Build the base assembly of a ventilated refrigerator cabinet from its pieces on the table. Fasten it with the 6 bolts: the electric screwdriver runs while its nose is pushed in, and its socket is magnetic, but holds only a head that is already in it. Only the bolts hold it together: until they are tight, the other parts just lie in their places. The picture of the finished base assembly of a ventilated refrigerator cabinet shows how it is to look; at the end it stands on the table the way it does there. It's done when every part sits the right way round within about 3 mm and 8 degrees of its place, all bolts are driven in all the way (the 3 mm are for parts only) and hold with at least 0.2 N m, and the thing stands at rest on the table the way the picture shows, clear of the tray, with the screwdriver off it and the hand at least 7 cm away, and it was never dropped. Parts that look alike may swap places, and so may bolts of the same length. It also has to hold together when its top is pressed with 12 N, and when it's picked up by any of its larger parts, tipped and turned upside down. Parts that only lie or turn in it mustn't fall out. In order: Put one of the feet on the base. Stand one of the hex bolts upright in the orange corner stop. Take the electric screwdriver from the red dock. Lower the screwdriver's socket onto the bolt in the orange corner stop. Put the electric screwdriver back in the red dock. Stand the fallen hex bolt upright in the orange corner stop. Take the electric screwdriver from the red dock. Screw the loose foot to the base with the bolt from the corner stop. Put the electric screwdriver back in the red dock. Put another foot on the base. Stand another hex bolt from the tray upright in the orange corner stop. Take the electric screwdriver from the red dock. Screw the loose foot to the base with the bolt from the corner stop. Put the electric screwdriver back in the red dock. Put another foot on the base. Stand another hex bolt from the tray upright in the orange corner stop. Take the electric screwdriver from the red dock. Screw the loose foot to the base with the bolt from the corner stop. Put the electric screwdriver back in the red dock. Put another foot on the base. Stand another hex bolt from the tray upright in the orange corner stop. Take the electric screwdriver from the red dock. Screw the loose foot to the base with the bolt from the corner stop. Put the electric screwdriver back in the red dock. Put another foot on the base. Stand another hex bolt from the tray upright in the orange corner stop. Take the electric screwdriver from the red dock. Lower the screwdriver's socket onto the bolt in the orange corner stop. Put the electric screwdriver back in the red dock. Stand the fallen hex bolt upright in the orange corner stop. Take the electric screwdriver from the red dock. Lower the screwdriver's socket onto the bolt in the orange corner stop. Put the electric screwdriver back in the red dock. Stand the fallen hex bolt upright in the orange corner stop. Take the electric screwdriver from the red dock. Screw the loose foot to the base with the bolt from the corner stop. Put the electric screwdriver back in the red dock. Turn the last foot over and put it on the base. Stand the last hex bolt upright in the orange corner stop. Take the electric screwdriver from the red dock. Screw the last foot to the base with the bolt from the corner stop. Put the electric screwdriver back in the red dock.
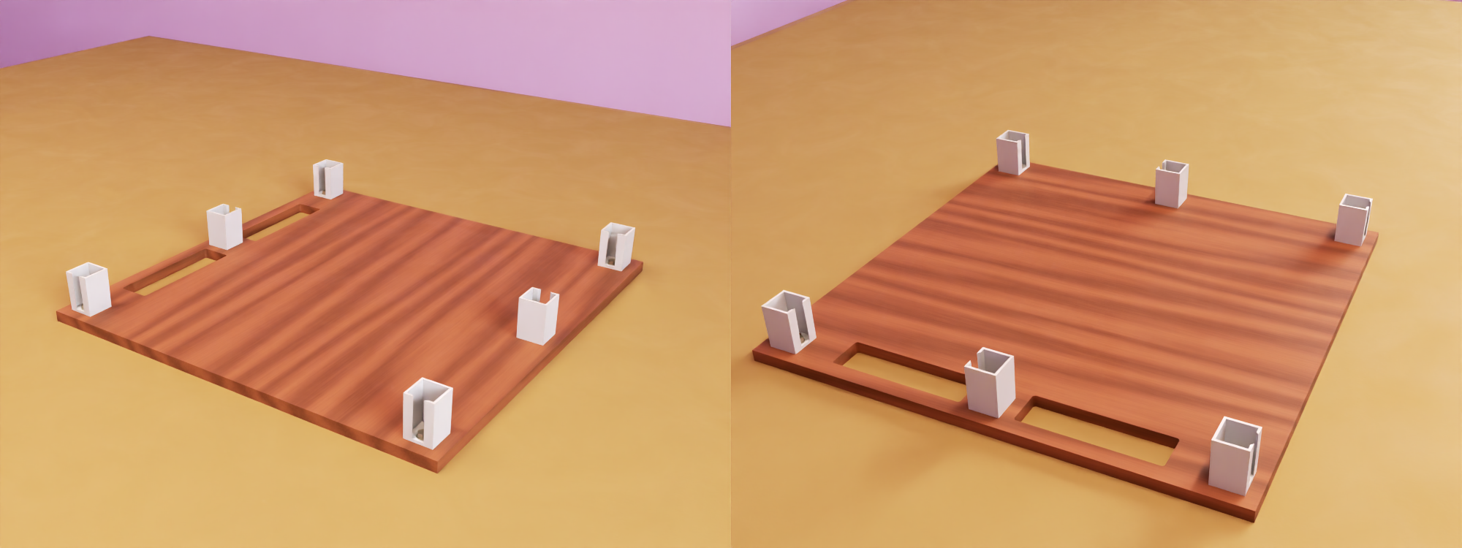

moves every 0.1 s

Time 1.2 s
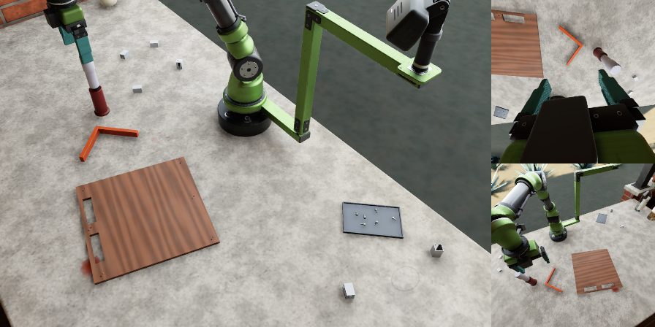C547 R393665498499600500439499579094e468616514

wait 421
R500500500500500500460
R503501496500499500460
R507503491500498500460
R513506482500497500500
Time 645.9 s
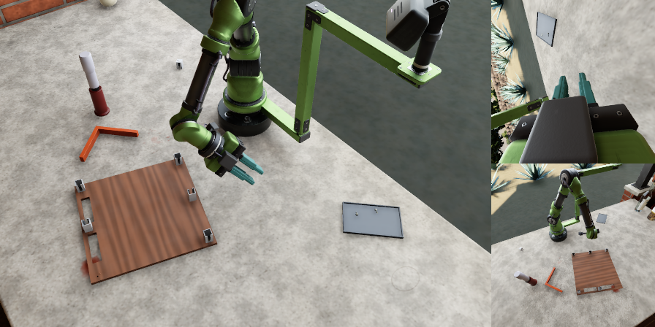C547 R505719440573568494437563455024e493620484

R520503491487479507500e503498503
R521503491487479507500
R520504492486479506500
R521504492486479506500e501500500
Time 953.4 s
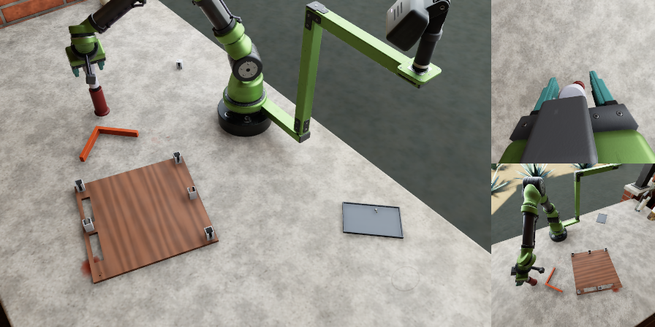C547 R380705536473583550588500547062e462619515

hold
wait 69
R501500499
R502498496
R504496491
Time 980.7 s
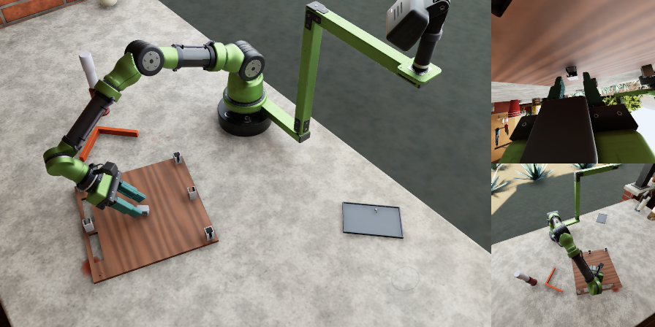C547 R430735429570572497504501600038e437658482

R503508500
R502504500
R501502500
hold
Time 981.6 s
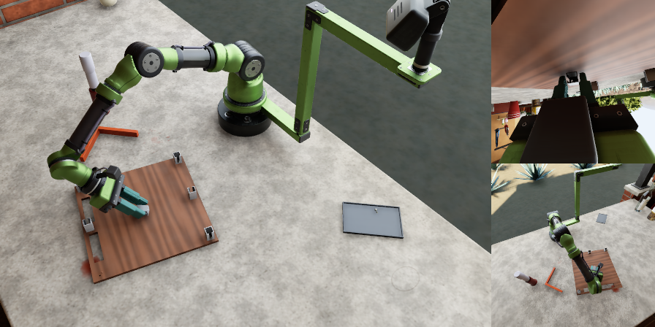C547 R431737429570572497504501600019e437659481

hold
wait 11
R500499500
R500496500
R499492499499500502500
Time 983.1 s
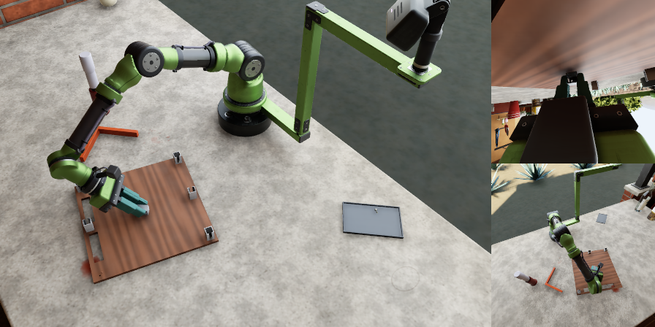C547 R431736429570572497504501600018e437658481

R498487496499499505500
R497484491499498509500
R495483486498497515500
R493484482497496520500
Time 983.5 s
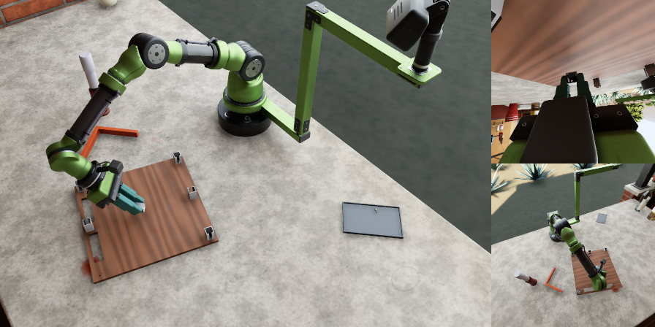C547 R430730425559581496501503600018e442651481

R492486479496495523500
R491489477496495524500e521479496
R490493477496495525500
R490496477496494525500
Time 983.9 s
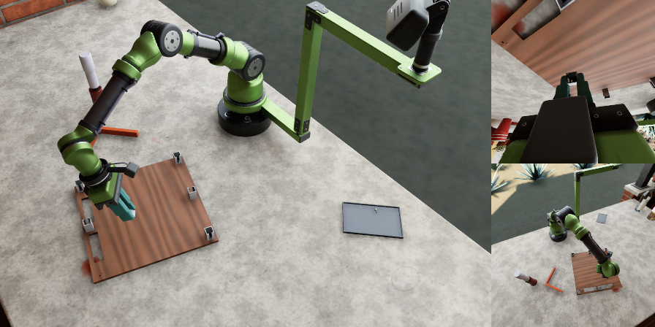C547 R426725415527596494492508599018e451642478

R490497476496494525500
R489498476496495525500
R489499476496495525500
R489500475496494525500
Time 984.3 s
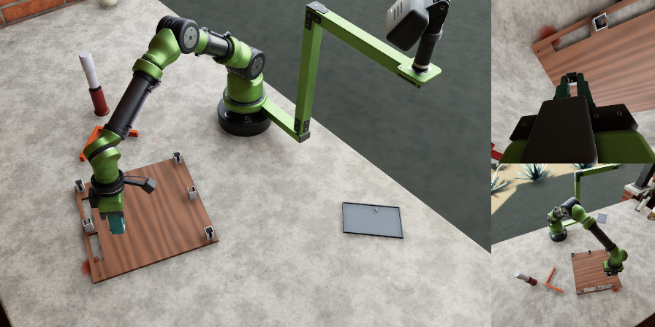C547 R421724405491599489480509598018e461638474

R488500475495494525500
R488502475495494525500
R487505474496495525500
R488509475496495524500
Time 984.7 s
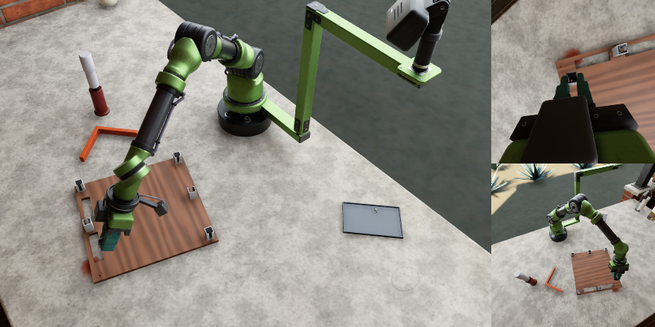C547 R416725394457588481469505595018e472639466

R490512477496496521500
R492515482497497518500
R494515487498497513500
R496514493499498508500
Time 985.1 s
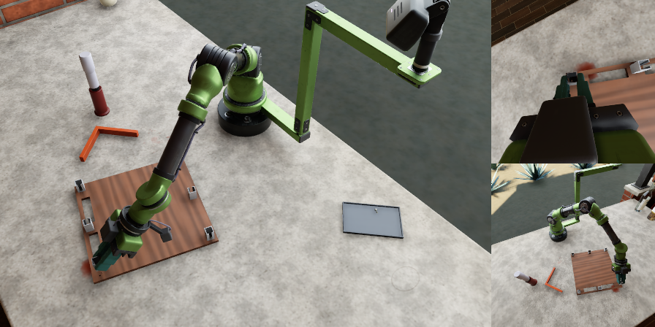C547 R413731385437573474462501593018e482647457

R497512497
R499508500
R500504501
hold
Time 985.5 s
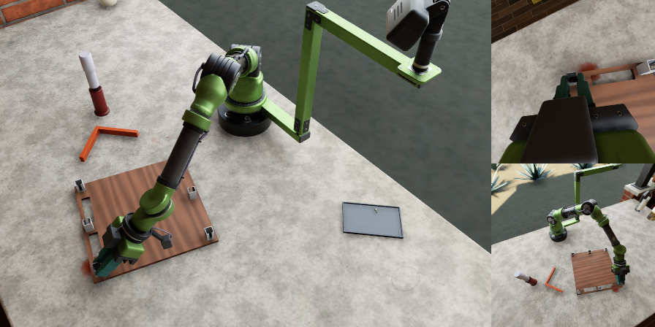C547 R413734384435571473462500592018e484650455

hold
hold
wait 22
R499501500
R499502500
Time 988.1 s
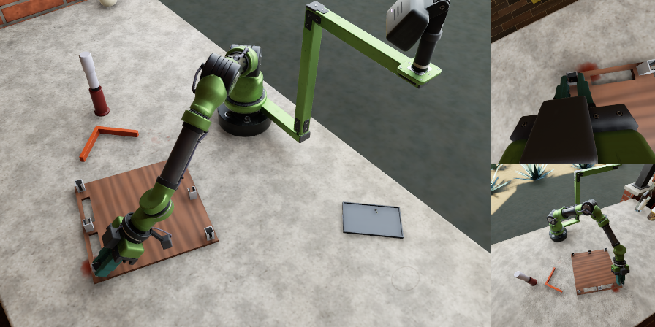C547 R412735385435571473462500593018e484650455

R499504501
R499504501
R499504500
R499504500
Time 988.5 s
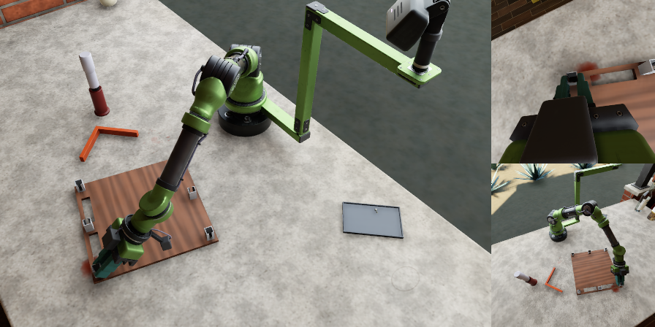C547 R412736385435571473462500592018e484651454

hold
R500501500
R500501500
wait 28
R500501500500500500516
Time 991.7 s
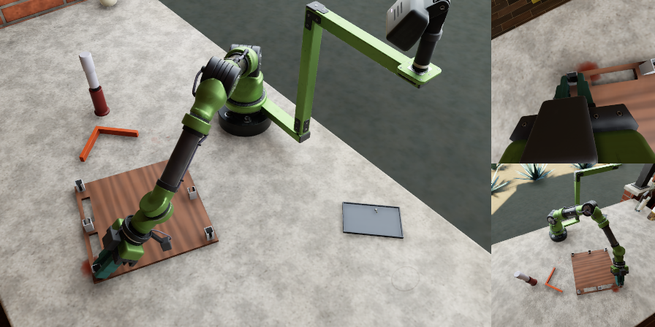C547 R412737385435571473462500593018e484652454

hold
hold
hold
hold
hold
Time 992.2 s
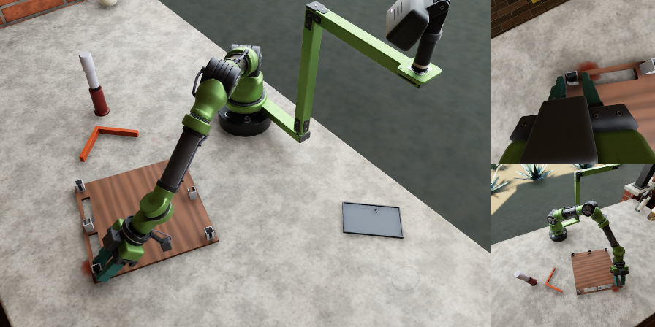C547 R412737385435571473462500593034e484652454

hold
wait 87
R500499500
R501497500
R503493501
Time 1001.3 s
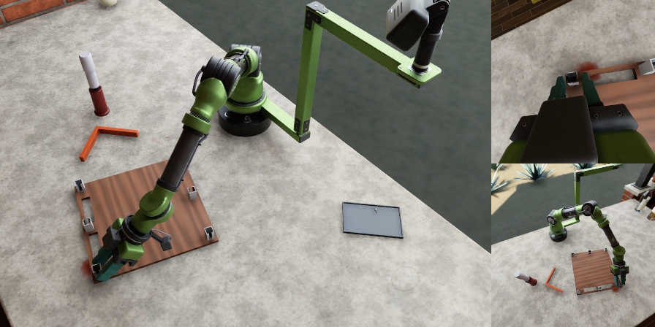C547 R412736385435571473462500593034e484651454

R505488502
R508483503500500500490
R515480505501499499500
R523480507503497499500
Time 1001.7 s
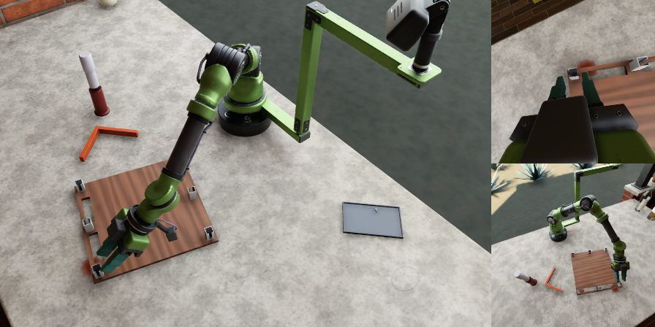C547 R417729387436572473461500592034e486645457

R533484509505494498500
R541488511507492497500
R548491512508491497500
R552494512509489496500
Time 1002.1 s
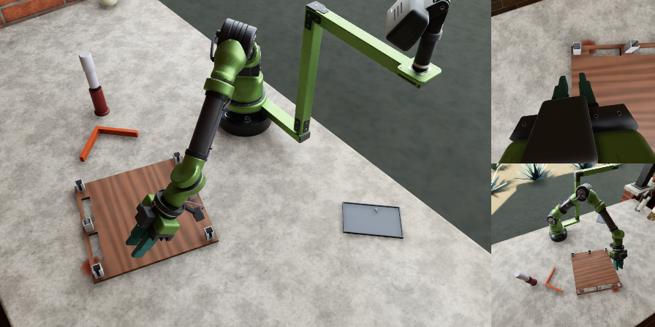C547 R436723392442577473449492586024e493635464

R553495513509489496500
R553495513509489496500
R555496513509488495500e505485517
R555498512509488495500e499487516
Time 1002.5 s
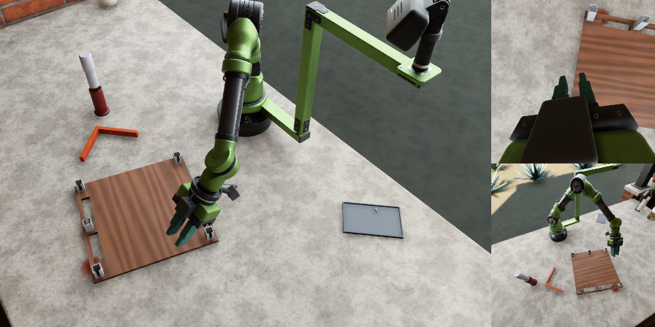C547 R460721397452584474434486574024e497627473

R554498512509488496500
R554498513509488496500
R554499513509488495500e500494509
R554499512508488495500
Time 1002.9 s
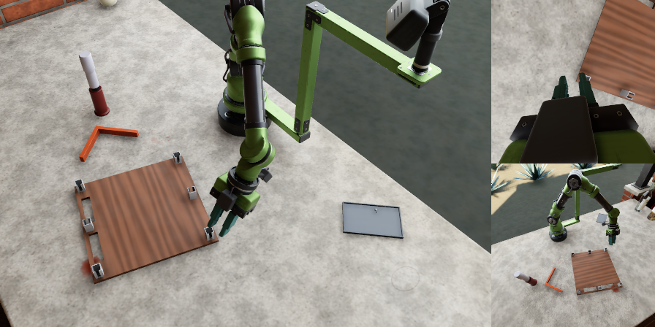C547 R483721403462590477421481558024e498623478

R554500512508488495500
R555501512508487495500e501500501
R554502512508487495500
R553503512507487495500
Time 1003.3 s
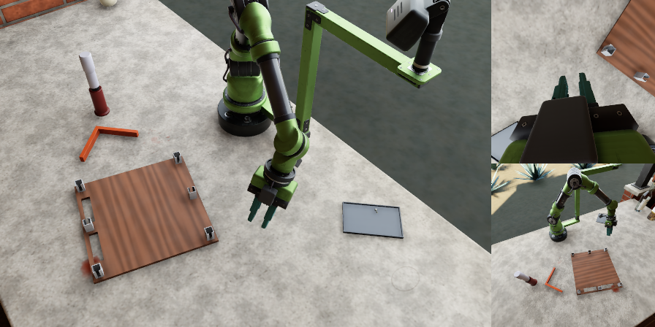C547 R507721408472594481410481540024e499623479

R554504513507487495500e502504494
R554504513507487495500
R553504512507487495500e503508489
R555505513506486495500e503511485
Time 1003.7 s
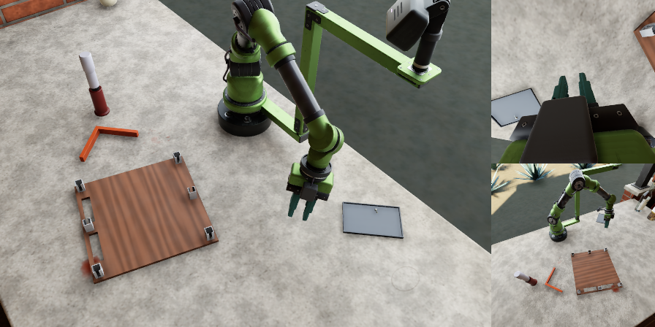C547 R531723414482597486403485519024e501625475

R553507512506486496500e502514482
R553508513506486495500
R553508513506486495500e507519480
R553507514505486495500e505524476
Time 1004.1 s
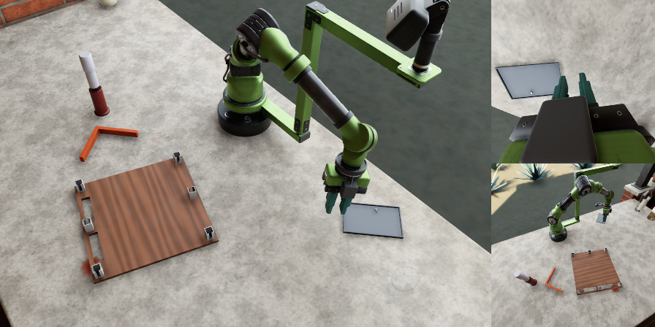C547 R554726420491599492401490496024e504632467

R552507514505486495500e506528475
R551508515504486495500e510531476
R547511513504488496500e513532479
R541513511503489496500e515531482
